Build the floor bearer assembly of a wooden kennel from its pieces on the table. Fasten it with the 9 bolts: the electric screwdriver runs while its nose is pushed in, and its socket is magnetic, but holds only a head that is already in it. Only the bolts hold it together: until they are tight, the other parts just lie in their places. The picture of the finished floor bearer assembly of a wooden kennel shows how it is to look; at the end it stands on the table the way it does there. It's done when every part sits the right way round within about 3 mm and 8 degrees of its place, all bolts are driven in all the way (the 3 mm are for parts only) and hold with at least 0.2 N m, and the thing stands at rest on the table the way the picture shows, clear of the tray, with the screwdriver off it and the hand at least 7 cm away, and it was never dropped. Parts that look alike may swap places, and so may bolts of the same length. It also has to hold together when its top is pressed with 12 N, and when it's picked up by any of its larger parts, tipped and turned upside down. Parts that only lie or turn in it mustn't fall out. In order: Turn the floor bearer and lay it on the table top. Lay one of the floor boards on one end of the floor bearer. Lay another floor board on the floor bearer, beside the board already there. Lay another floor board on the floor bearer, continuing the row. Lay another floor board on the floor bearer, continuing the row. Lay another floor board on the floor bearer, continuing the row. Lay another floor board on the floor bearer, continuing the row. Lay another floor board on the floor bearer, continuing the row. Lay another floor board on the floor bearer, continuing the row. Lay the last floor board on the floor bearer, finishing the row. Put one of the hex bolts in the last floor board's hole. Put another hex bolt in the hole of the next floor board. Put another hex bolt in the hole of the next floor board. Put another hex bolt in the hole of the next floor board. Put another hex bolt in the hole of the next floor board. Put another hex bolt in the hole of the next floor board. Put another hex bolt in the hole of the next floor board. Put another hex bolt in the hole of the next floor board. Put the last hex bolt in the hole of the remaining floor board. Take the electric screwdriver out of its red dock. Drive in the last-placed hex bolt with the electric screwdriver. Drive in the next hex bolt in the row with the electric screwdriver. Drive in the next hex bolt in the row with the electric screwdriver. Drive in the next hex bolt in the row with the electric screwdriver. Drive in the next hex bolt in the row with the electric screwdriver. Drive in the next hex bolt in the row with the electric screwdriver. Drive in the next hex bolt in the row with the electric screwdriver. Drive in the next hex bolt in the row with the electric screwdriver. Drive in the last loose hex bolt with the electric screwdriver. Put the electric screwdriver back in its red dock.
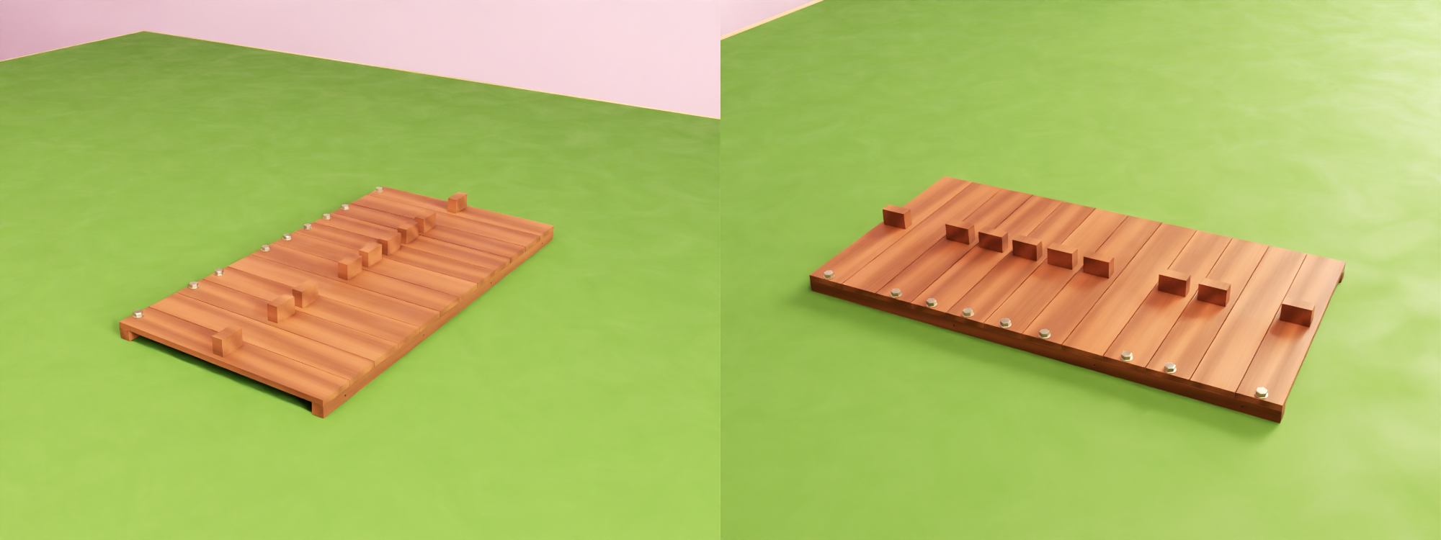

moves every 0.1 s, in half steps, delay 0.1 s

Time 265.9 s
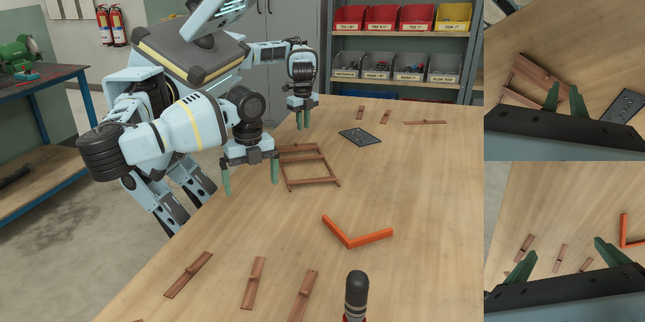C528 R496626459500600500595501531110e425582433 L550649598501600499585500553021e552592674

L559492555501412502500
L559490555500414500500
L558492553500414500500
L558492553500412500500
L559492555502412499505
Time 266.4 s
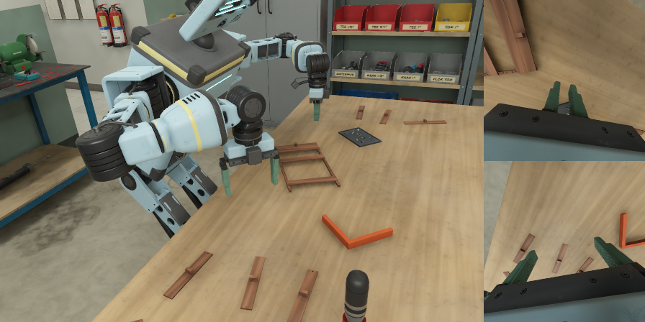C528 R496626459500600500595501531110e425582433 L566647613500600499519501598018e543590686

L559494555502414499500
L560498557500414500500
L559500555500414500497
L560500553500414500500
L559500551500414500500
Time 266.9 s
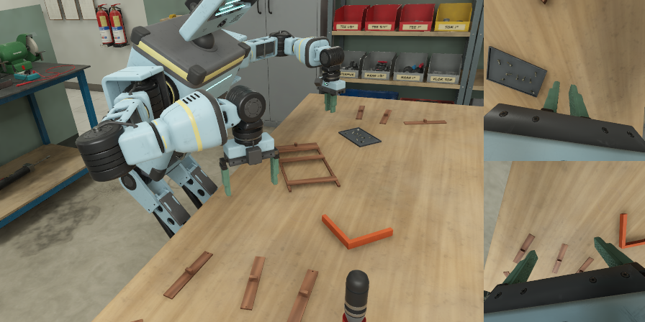C528 R496626459500600500595501531110e425582433 L582646628500600500442500581020e538589691

L558502553502412499500
L559504555502412499500e502494499
L559506555500414500500
L558506553500414500500
L557510554500414500500
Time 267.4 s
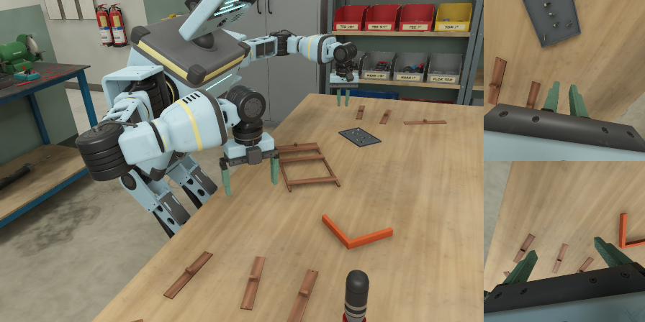C528 R496626459500600500595501531110e424582433 L598647642500600500401500514020e538588691

L558510553502412499500
L559510555502412499500
L558510553502414499500e521500480
L559510555499414498500
L559510555499414498500
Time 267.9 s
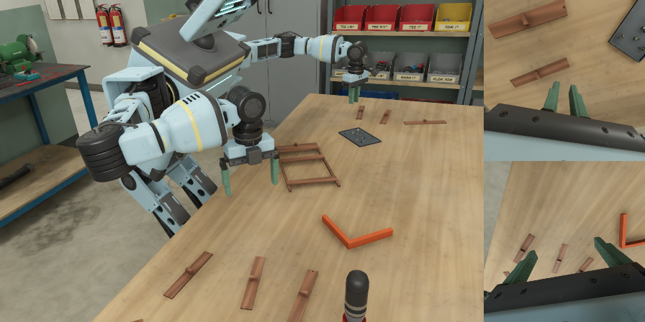C528 R496626459499600500595501531110e425582433 L613650657499600500422500437020e542590687

L551518548502426499500
L540526536502442499500
L524528521502466499500
L509528509
L501520502499498498500
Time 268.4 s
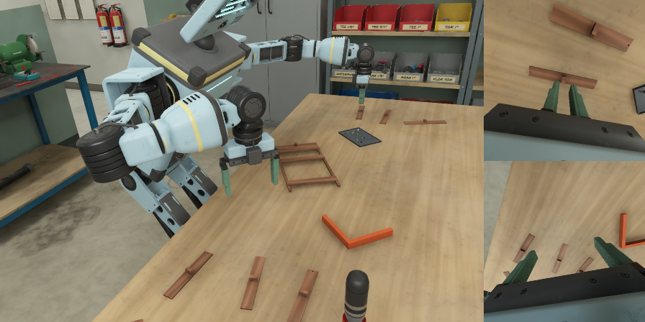C528 R496626459499600500595501531110e425583433 L624655667499600500464500407020e548592679

L499508498499500498500
hold
hold
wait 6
L500508500
L501520502
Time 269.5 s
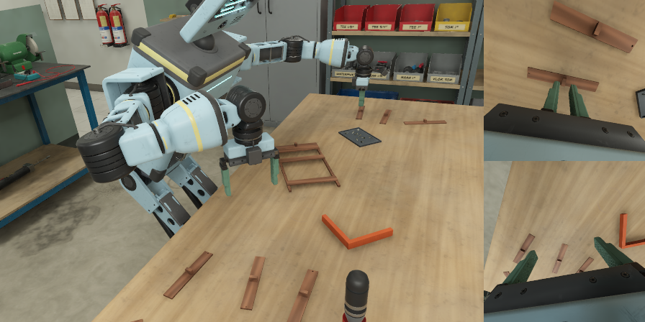C528 R496626459499600500595501531110e425583433 L624657667500600500464500407020e548593679

L501528502
L500528500
L500522500
L498518501
L498512501
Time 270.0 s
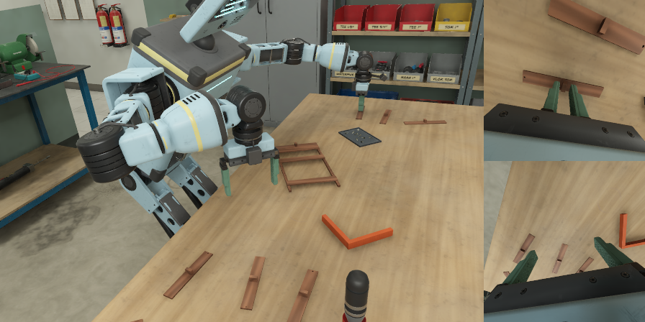C528 R496626459499600500595501531110e425583433 L624663667500600500464500407020e549595678

hold
hold
L500500500500500500480
hold
hold
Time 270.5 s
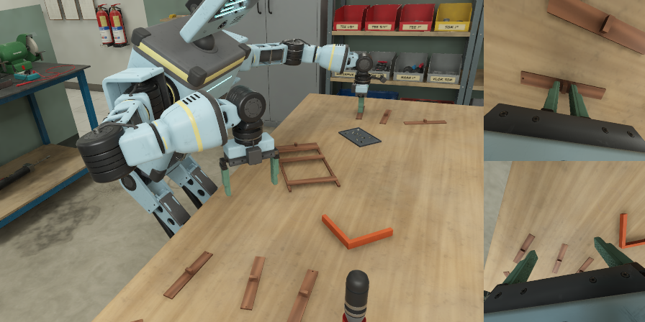C528 R496626459499600500595501531110e425583433 L624665667500600500464500407014e548596678

hold
hold
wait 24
L500486500
L500466500
L490446489500504500500e492474515
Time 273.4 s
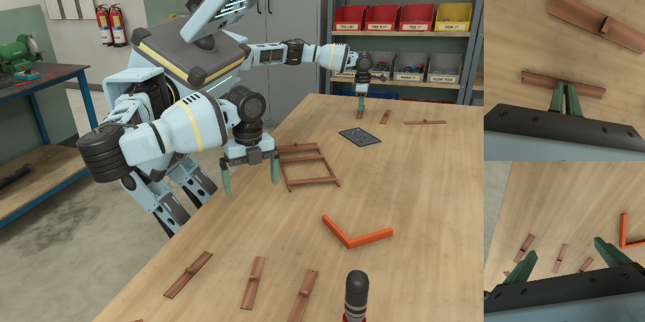C528 R496626459499600500595501531110e425583433 L624663667500600500464500407007e548596679

L476436470499510498500
L456446448499518498500
L440470434499524498500
L430484423496528497500
L428488420496528496500
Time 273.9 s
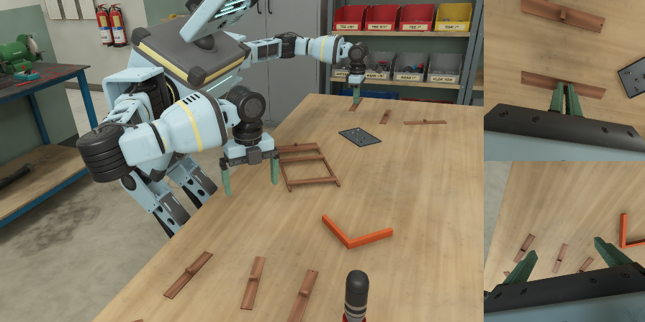C528 R496626459499600500595501531110e425582433 L613651655502600500451501413007e543590686

L427488418496528497500
L426490421496528497500
L426490421495530498500
L426492421495530498500
L425494419495528498500
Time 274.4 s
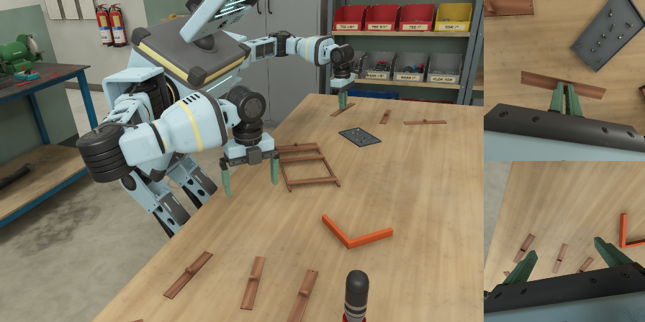C528 R496626459499600500595501531110e425582433 L594647634506600495430501429007e537589692

L427496418495528498500e508496494
L427498418496530497500
L430500419496530497500
L428504420495528498500
L429506422495528498500
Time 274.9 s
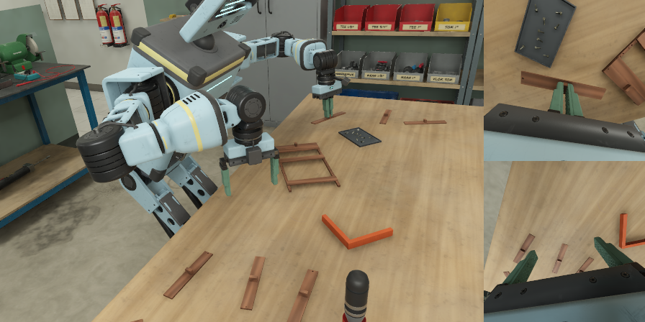C528 R496626459499600500595501531110e425582433 L574647613507599490413501450007e539589689

L429510422496528500500e533506463
L428512420496528500500
L428514420495530498500
L427516422493530499500
L431510425494526501500e542516436
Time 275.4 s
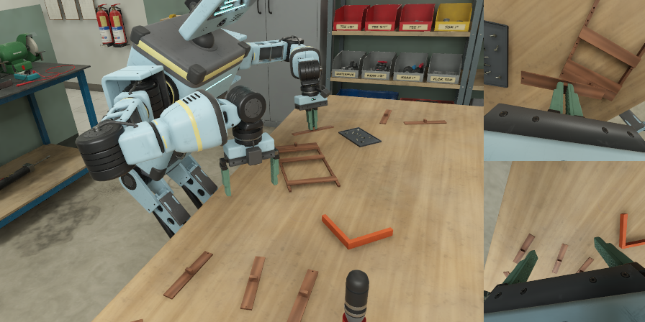C528 R496626459499600500595501531110e424582433 L555650591505599485403501474007e548593679

L435510430496526500500
L449516443497520499500
L464526460497514499500
L480534479498508501500
L492530493
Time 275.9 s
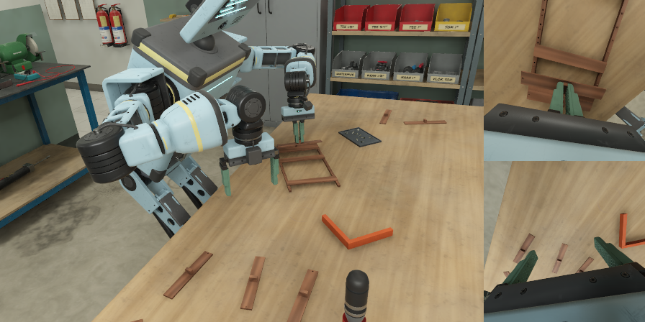C528 R496626459500600500595501531110e425583433 L542654577502598481400501492007e557598663

L500520500
hold
hold
hold
hold
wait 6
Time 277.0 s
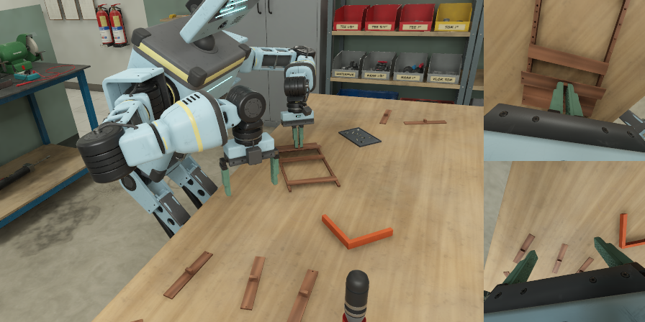C528 R496626459499600500595501531110e425583433 L541658576502598481400500493007e557600662

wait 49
L500504500
L500510500
L501514502
L498514501497502499500
L498510501
L499504503500500500500
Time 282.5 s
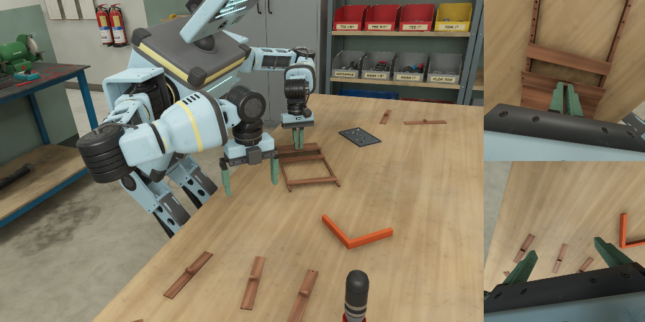C528 R496626459499600500595501531110e425583433 L541661576502598480400500493007e557602663

L501502502503498501500
L501500502506500499500
L501500502512500501500
L500502500519500502500
L500504500521500501500
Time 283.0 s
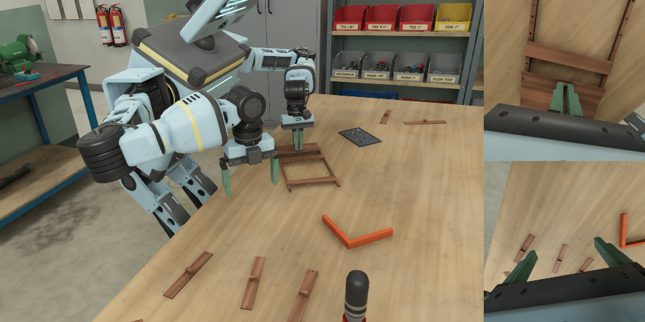C528 R496626459499600500595501531110e425583433 L541661577502599484400501493007e558602661

L500504500521500501500e515492459
L500506500516500501500
L499508498512500501500
L500508500
hold
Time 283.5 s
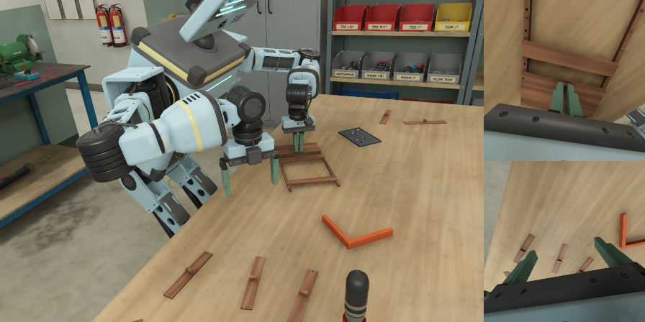C528 R496626459499600500595501531110e425582433 L541663577501600499400501493007e561601651

hold
hold
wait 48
R500500500500500500490 L500504500500500500514
R492502488500506500500 L500504500500500500510
R478504471500516500473
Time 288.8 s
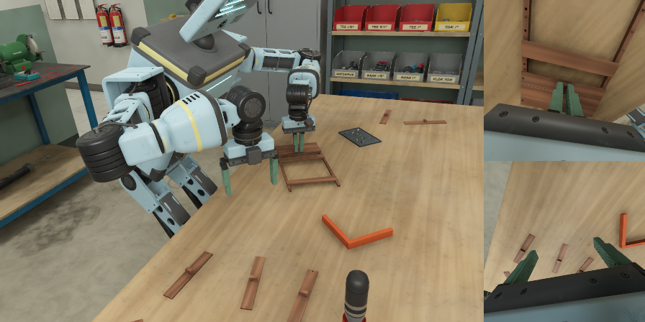C528 R496626459499600500595501530101e425582433 L541663577500600501400500493015e561601651

R462508447500530500500 L500488500
R446510429500542500476 L500466500
R437514420500548500500 L507442505500496500500
R435516416500550500480 L518424518500492500500
R435516416500550500500 L533422535500484500500
